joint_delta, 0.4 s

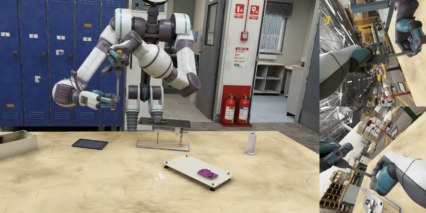R joints 38 33 -7 82 112 -63 21, 740 -238 254, -16 99 -2, 98 16 -14, 0, tips 24 49 133, 28 65 136, 9 55 85. L joints 66 -2 -52 97 -10 -69 -25, 802 -217 402, 86 32 -40, -40 91 -12, 0, tips 83 -119 97, 31 -47 96, 7 -44 78. Torso joints 518. Base. Camera 1966 -312 532, -95 20 -24, 19 98 6

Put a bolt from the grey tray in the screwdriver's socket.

R502501501497501498499500t501504498i500498499m500500500 L500500501501501499500500t500501501i501498493m500496494
